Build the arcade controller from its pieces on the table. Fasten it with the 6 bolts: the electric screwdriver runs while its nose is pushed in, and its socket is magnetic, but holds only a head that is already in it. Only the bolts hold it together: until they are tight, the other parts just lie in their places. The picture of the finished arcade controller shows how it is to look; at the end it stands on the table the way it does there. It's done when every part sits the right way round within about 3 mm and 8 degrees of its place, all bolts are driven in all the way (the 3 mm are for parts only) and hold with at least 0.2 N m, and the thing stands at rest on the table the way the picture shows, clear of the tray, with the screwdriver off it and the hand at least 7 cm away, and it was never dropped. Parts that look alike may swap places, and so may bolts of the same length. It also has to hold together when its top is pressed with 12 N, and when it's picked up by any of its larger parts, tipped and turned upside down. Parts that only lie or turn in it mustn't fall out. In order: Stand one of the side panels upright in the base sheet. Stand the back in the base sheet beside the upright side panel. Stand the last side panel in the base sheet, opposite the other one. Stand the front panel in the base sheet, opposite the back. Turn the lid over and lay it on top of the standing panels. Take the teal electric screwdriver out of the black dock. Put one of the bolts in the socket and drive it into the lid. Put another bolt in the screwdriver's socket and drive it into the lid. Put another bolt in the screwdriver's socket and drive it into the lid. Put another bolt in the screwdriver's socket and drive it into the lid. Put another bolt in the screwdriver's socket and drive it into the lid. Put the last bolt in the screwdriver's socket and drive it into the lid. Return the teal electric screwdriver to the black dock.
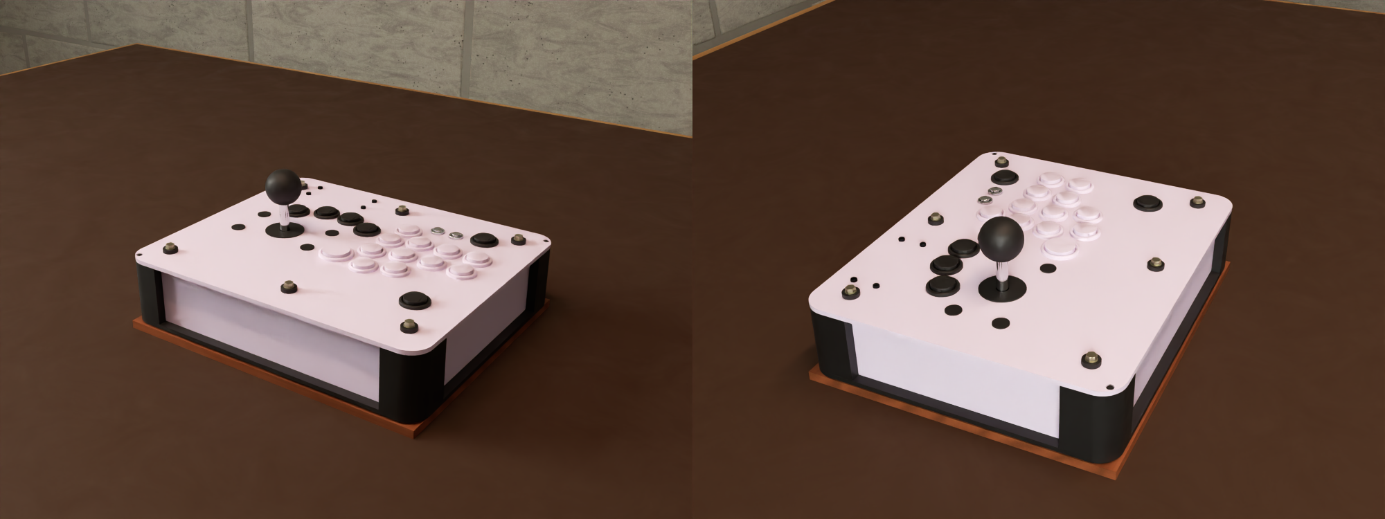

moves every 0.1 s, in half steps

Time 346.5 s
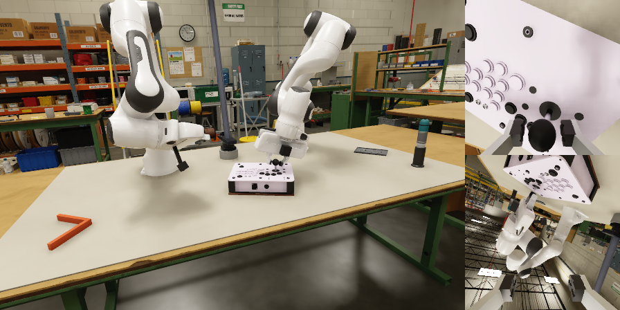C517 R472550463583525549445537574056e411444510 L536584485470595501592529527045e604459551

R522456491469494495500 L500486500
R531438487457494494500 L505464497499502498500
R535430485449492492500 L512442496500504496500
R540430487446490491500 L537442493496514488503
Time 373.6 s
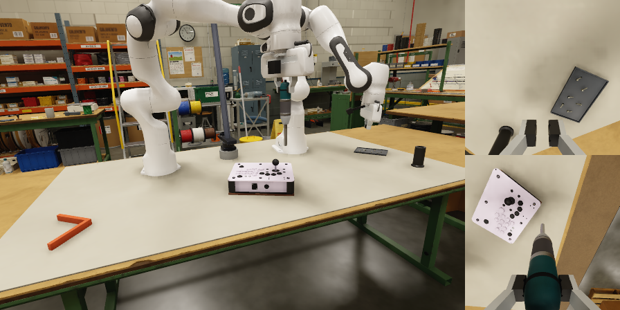C517 R539514453500600501547500412034e432450506 L659569557493600502520500598013e581440587

L559538574499500489500
L551534566499500489496
L543528555500500491500
L533520540499500494500
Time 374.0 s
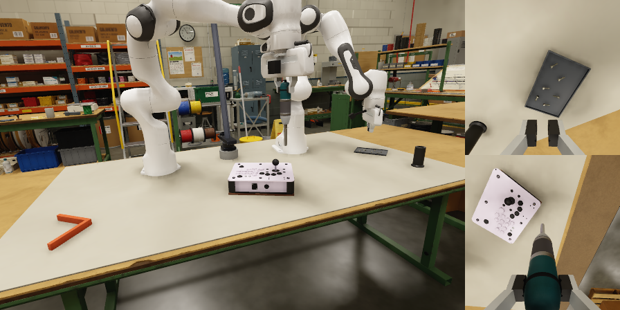C517 R539514453500600501547500412034e432450506 L670576571499600501520499598012e595441591

L523514524
L511508513
L504502504501500497500
hold
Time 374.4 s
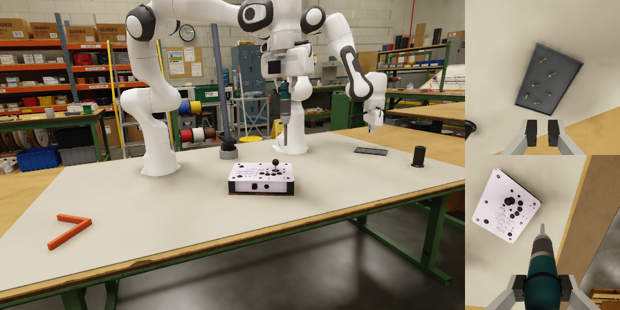C517 R539514453500600501547501412034e432450506 L673578575500600500520500598012e599441593

L500500500
hold
hold
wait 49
L500500500500498500500
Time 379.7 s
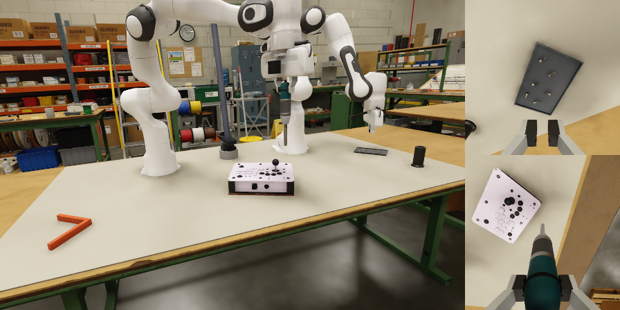C517 R539514453500600501547501412034e432450506 L673578575501600501520499598012e599441593

L506498499500492500500
L513496498500484500500
L525490497500470500500
L537484493500456500500
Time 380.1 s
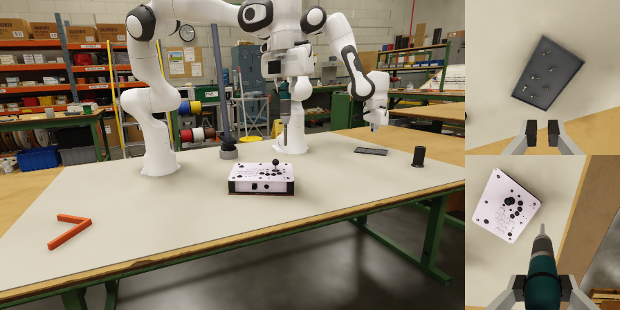C517 R539514453500600501547501412034e432450506 L677576574501600501503499600012e600442593

L546480493500444500500
L551478490500438500500
L554478491500436500500
L555480489499436498500
